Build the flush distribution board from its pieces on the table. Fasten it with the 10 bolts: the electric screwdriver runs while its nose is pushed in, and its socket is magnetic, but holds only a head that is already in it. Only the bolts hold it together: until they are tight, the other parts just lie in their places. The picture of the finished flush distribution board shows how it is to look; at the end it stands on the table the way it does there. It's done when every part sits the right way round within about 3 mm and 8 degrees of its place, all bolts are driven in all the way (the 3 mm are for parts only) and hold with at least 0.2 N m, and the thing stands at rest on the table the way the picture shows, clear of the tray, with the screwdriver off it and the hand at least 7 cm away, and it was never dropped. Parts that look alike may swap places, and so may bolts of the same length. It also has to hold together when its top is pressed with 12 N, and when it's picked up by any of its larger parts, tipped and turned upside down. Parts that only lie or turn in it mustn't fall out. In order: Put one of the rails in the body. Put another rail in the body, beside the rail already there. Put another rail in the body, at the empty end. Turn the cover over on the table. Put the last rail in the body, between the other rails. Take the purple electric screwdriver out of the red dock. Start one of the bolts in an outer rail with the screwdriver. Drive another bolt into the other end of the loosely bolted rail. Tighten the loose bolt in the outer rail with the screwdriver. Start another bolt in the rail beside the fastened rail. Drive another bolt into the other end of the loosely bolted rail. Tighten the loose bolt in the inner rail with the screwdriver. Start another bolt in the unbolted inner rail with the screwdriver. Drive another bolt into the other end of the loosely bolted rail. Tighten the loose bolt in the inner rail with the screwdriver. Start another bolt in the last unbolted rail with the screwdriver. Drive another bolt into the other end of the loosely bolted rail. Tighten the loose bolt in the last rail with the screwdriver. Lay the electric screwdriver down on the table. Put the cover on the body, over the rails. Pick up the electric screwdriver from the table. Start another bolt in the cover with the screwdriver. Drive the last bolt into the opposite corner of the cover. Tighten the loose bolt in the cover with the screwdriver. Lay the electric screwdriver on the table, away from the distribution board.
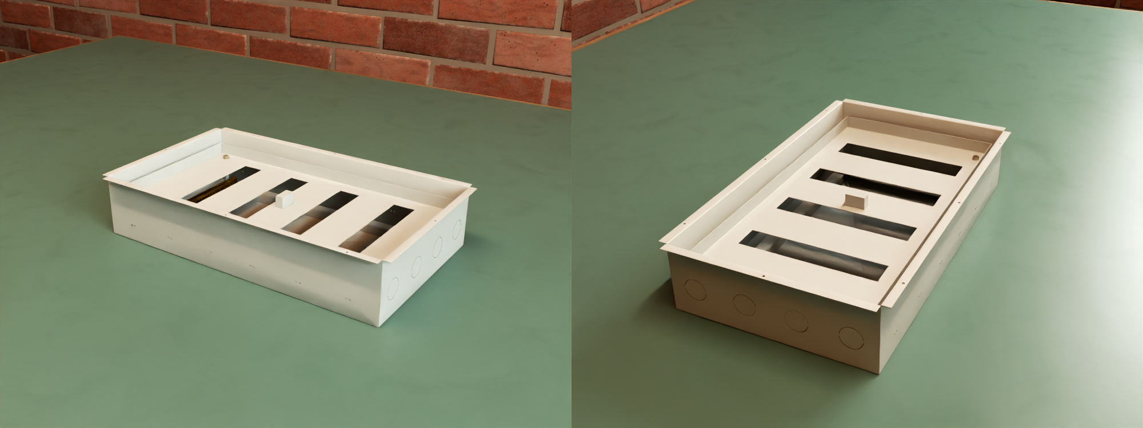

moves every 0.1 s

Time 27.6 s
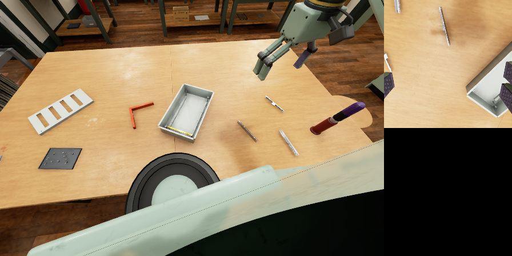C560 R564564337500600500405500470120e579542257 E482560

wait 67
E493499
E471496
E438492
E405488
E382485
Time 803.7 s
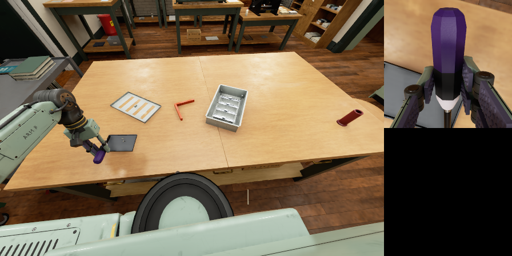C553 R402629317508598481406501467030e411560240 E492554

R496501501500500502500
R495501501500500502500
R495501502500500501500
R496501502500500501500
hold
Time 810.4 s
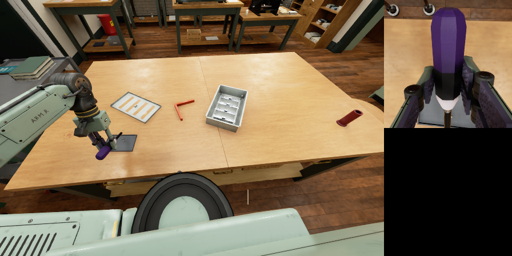C553 R417618317502595468400500494030e412552247 E492554

R526487527491526500500e503490549
R529486530491527502500
R531487532491526503500
R533488534491526503500
R534489534492525503500e519492555
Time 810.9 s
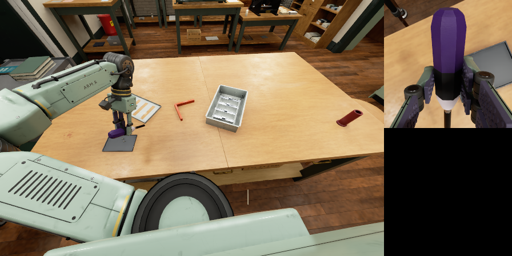C553 R432611333481588456409500540030e416548275 E492554

R536488536493526505500
R539487539493526506500e530490555
R543487540493526506500e537486555
R544489539494526507500e542483550
R546490538495526507500e546483546
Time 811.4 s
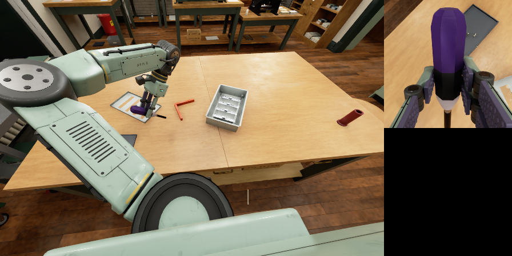C553 R454605353451578461438500578030e434541304 E492554

R548491538496526507500e550485542
R551492539497526508500e553487539
R554492539498526509500e555491535
R558490537498527509500e557493530
R561489534499527509500e557494525
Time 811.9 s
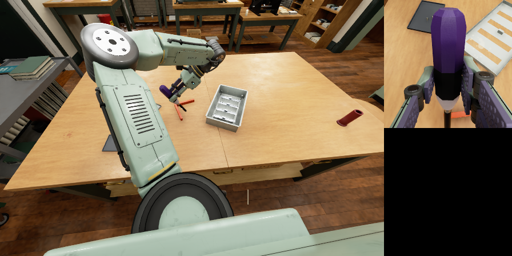C553 R481600374427566485480501598030e462536324 E492554

R560488532500526509500e553496519
R560488533501527509500
R561491532501527509500e549502513
R562493529502526509500
R562493526504527508500e543501506
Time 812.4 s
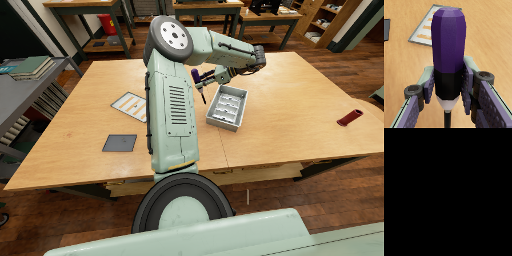C553 R513595390418553523527501596030e489536333 E492554

R561494522505528508500
R559494519505527508500e533499500
R562495518505527508500
R561494516506526507500
R560494515507527506500e519508502
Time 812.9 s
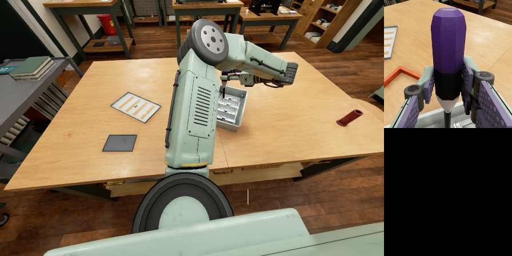C553 R546592401432537563569501573030e508537333 E492554

R560493514508528505500e513512503
R558493513508527505500e508514505
R550499511508524504500e504518507
R540507508506519502500
R524519506504512501500
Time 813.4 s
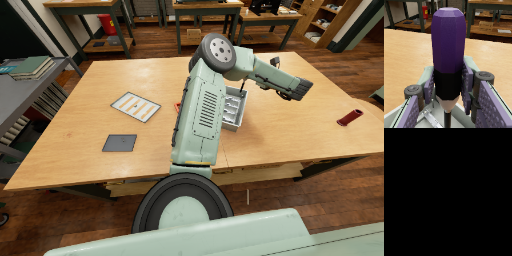C553 R574591406464523590593501537030e514544336 E492554

R511526503502507500500
R502528502501503500500
R500523501
R500513500
R500504500
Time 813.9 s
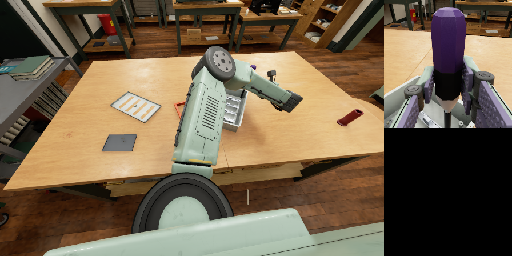C553 R578602407469521593595500531030e515551338 E492554

hold
hold
hold
hold
hold
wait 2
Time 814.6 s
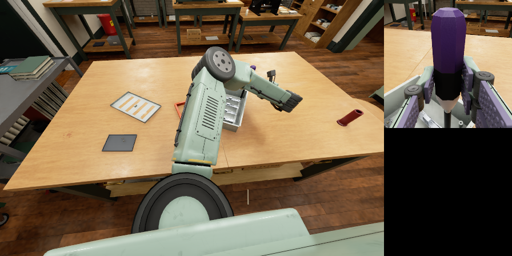C553 R578603407469521593595500531030e515552338 E492554

hold
hold
hold
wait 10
R500502500
R501507501
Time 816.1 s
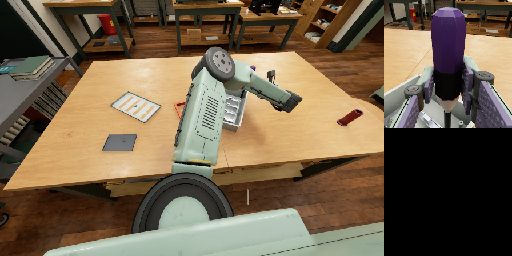C553 R578603408469521593595500531030e515552338 E492554

R502510501
R501510500
R500507499
R500504500
R500502500
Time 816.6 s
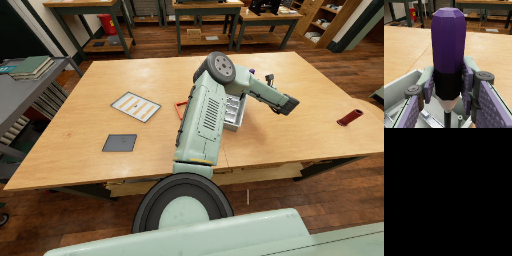C553 R578608408469521593595500531030e517555339 E492554

hold
hold
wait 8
R501499500
R501500501
R501501501
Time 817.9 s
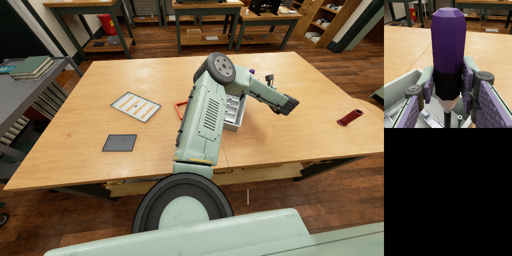C553 R578608408469521593595500531030e517555339 E492554

R500501500
R500501500
R500502500
R500503500
hold
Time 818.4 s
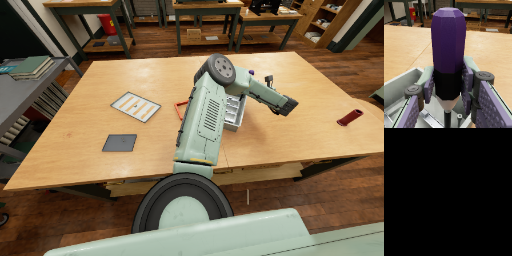C553 R578609408469521593595500531030e517556339 E492554

R500502500
hold
R500499500
hold
hold
hold
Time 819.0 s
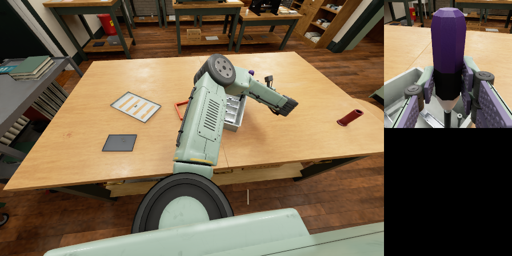C553 R578609408469521593595500531030e517556339 E492554

hold
hold
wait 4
R500500499
R501501500
hold
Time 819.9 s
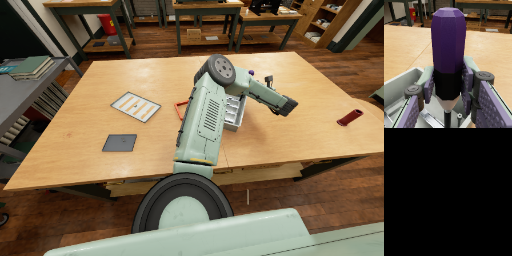C553 R578609408469521593595500531030e517557339 E492554

R502502500
R502502499
R501502498
R499501498
R498501498
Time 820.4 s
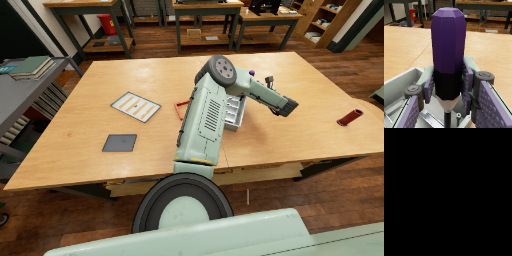C553 R579609408469520593595500531030e518557339 E492554

R498501499
R498501500
R498501501
R499501502
R500501503
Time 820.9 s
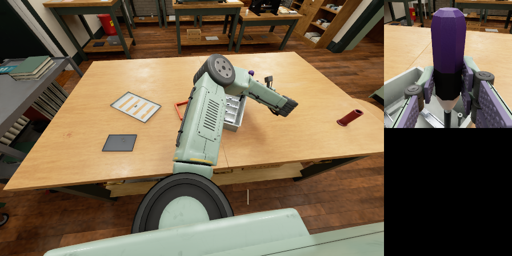C553 R578609408469521593595500531030e517557339 E492554

hold
R501500501
R502500500
R502500499
R501500498
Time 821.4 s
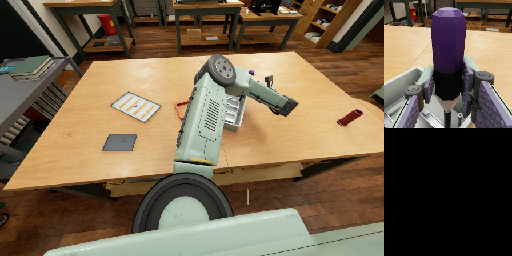C553 R579609408469521593595501532030e517557339 E492554

R500500497
hold
R499500498
hold
hold
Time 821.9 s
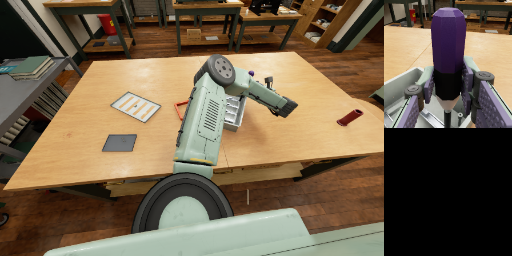C553 R578609407469520593595500531030e517557339 E492554

hold
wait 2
R500501500
R501502502
R502502503
R502502501
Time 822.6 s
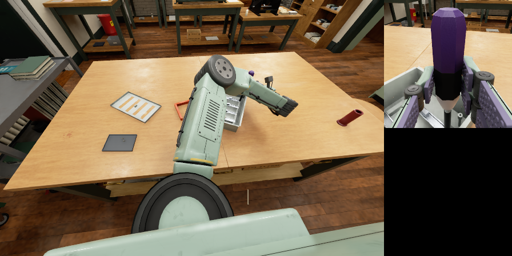C553 R579610408469521593595501532030e517557339 E492554

hold
R500502499
hold
R499502499
hold
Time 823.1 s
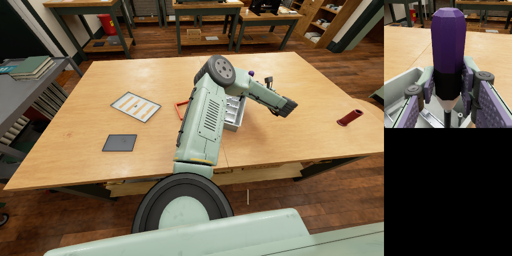C553 R578610408469520593595500531030e517557339 E492554

R499502500
R499501501
R499501502
R500502502
R501502502
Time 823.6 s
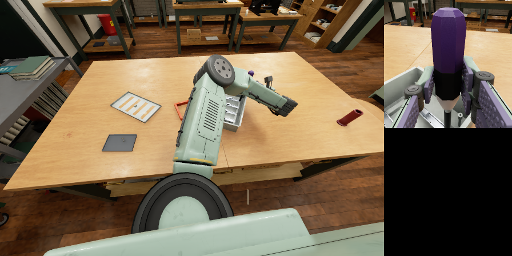C553 R578610408469521593595500531030e517557339 E492554

R502502501
R502501500
hold
R501502499
R500502498
R499502498
